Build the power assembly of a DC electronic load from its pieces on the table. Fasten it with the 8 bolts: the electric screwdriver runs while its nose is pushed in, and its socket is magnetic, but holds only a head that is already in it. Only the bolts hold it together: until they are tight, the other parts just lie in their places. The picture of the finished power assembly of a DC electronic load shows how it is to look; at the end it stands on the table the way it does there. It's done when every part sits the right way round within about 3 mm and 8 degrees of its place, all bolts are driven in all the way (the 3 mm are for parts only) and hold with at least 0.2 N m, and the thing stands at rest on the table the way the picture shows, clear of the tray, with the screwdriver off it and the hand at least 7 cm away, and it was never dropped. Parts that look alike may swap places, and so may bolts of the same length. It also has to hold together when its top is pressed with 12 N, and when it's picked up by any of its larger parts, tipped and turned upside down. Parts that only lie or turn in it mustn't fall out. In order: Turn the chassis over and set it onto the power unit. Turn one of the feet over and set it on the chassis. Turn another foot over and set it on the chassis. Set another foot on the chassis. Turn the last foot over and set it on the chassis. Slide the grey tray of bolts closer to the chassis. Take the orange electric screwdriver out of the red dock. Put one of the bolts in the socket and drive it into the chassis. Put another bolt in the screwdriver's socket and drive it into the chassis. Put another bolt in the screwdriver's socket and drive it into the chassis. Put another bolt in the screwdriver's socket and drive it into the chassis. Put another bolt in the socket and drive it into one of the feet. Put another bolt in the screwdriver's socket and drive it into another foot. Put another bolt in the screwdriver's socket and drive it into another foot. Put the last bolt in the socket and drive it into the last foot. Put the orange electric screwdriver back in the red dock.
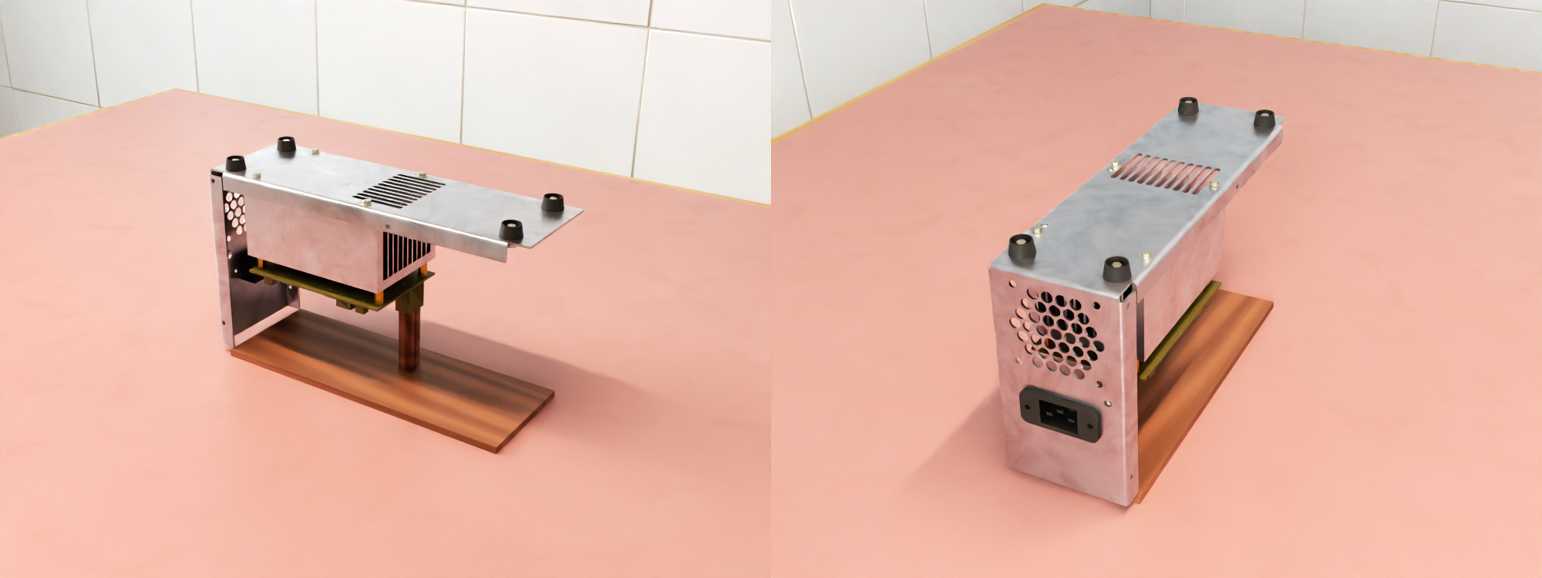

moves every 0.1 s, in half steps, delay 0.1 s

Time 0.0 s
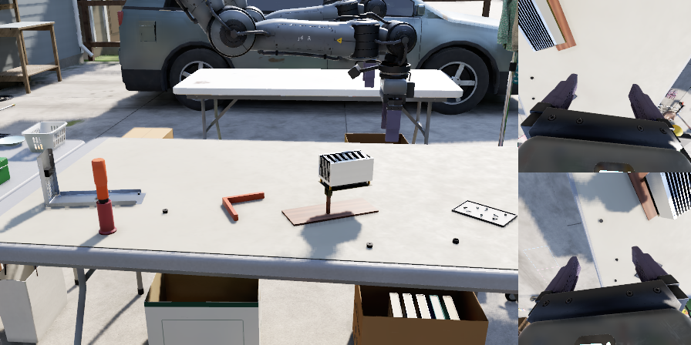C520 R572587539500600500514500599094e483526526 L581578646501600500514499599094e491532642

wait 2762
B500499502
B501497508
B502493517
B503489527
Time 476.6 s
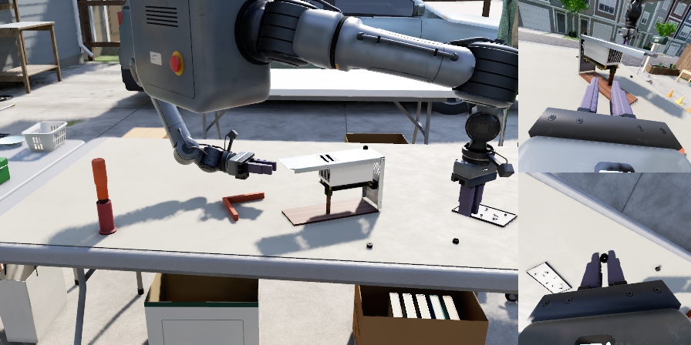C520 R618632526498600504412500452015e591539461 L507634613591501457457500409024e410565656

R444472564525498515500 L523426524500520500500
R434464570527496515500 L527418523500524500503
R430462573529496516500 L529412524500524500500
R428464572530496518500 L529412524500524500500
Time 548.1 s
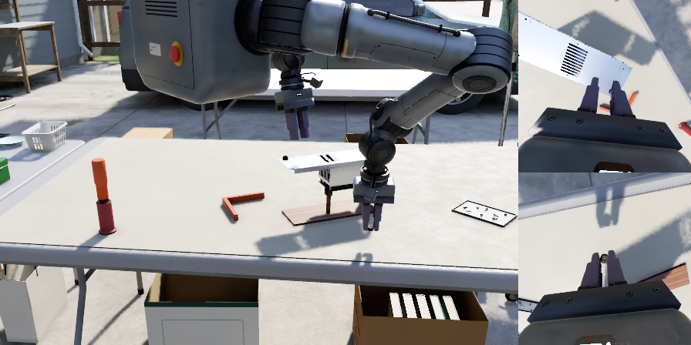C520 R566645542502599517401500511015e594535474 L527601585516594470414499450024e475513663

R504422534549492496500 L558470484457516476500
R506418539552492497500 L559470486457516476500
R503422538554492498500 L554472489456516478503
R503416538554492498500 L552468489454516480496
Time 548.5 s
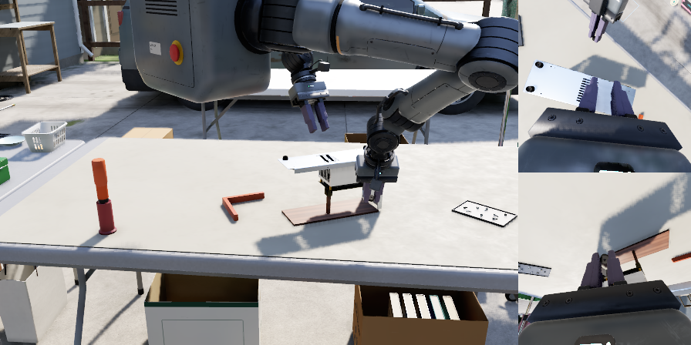C520 R567629548502588548400499506015e590531456 L538595582525578443408499460027e466519667

R505412536554490498500 L554468489453514482500
R505410536554490499500 L556466490455514484500
R503410536554492499500 L554466489454516486505
R499412535555492502500 L554466491454516488500
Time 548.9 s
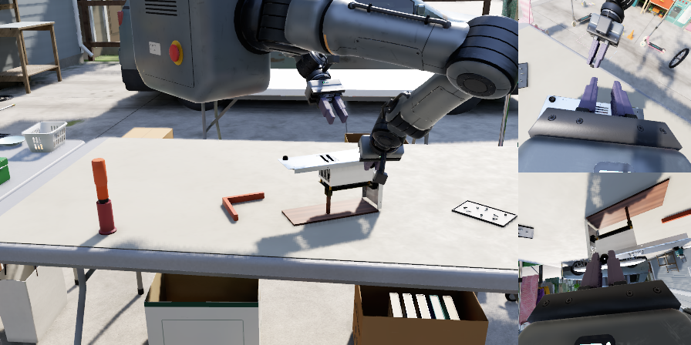C520 R567610556499562578400499499015e580529438 L550588580525550417404500471027e464528667

R499412535555490504500 L551464493454516488500
R502410533553490503500 L550466492453514490500
R501410529551492503500 L544470489457514491500
R502422523547494504500 L536476482467510493500
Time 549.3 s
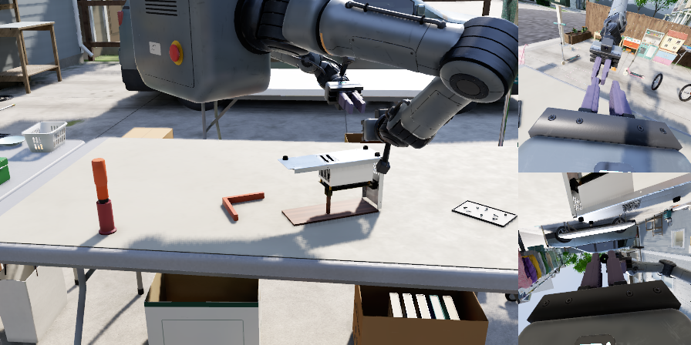C520 R567590564492527596400499492015e576529434 L562581579517516403401500483022e472539662

R506438518538494504500e516508519 L529482476476508498500
R503456513528494503500 L519490474486504498500
R504472509518496503500 L511494474
R499488504 L503496480498500499500
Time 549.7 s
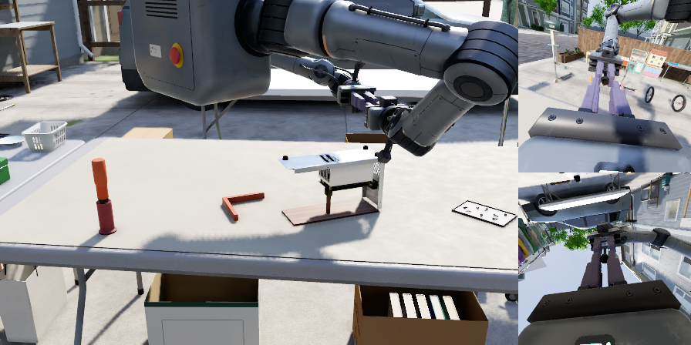C520 R568578567487502599401500487015e578531437 L567577574512500401401501488022e480548655

L499500487
R500500500 L500500494
hold
hold
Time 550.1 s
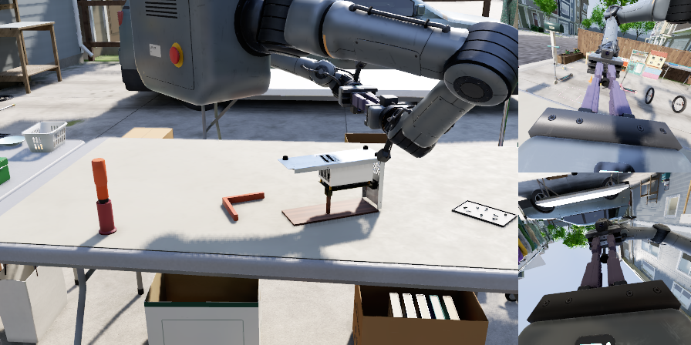C520 R568577568487500599401499487015e579531437 L567577571512500401401500488022e481549654

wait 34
L501500498
L502500494
L501498490
L501498490
L500498492
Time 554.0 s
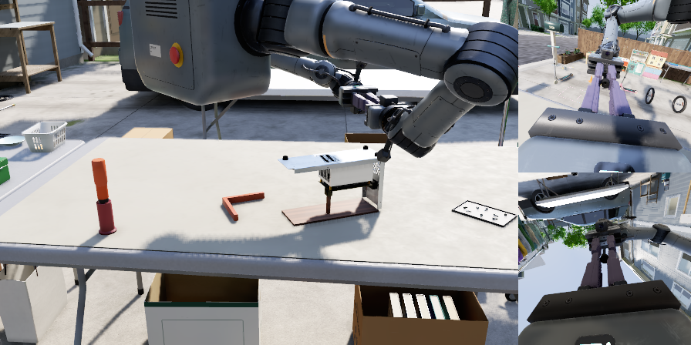C520 R568577568487500599401499487015e579531437 L567577570512500401401500488022e481549654

L500498494
L500500494
hold
hold
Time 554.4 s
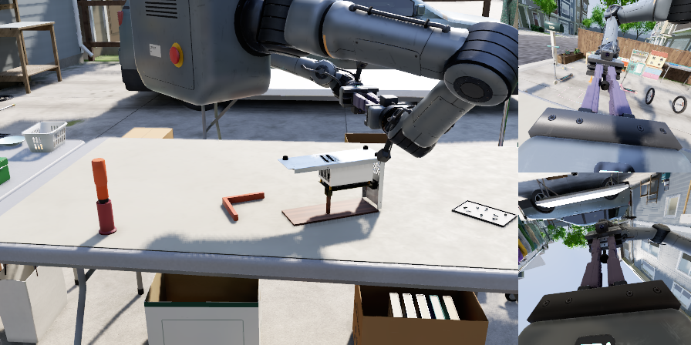C520 R568577568487500599401499487015e579531437 L567577569512500401401500488022e481549654

L500500500500500500478
hold
hold
hold
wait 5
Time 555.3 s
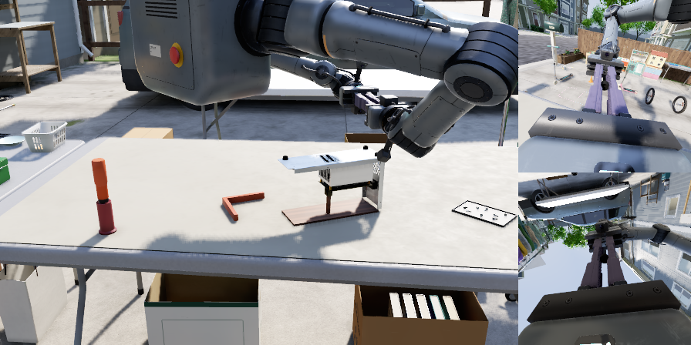C520 R568577568487500599401499487015e579531437 L567577568512500401401500488014e481549654

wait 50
R500500500501500498514
R500500500501500498509
hold
hold
R501500498 L498500501
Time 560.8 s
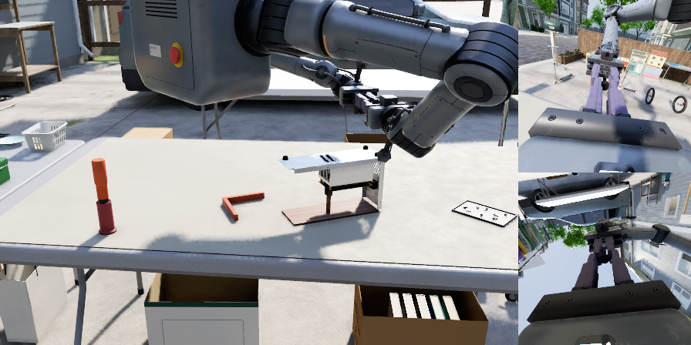C520 R568577568487500599401500487029e579531437 L567577568512500401401500488014e481549654

R500500492 L497502505502500501500
R502500484 L489508510510500503500
R505496474 L481514510518500503500
R504492470 L471524509528500503500
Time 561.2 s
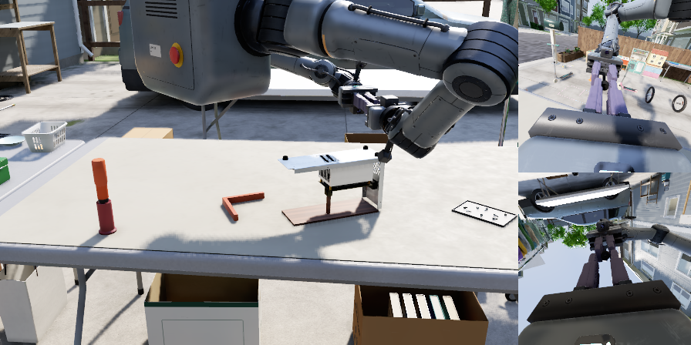C520 R568577566487500599401500487024e577530436 L566577569512503401401500488014e480548655

R503488472 L460536504540500506500
R504488478 L450542502550500507500
R503486488 L444542500554502506500
R502488494 L440542501556502506500
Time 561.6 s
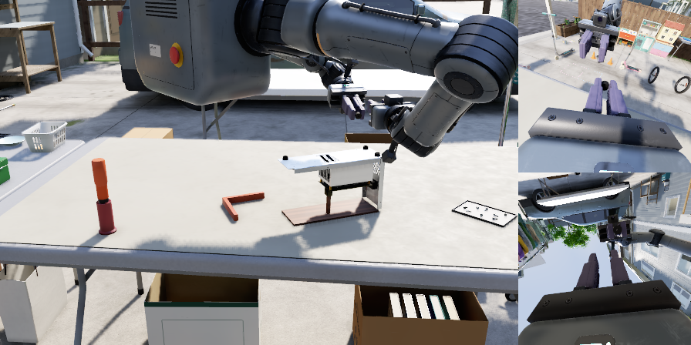C520 R569575560487500599401500487024e572528430 L558585570512531406401500488014e478536660

L438544500558500509500
L440544501556500508500
L441542503556500506500
L443540506556500506500e542438474
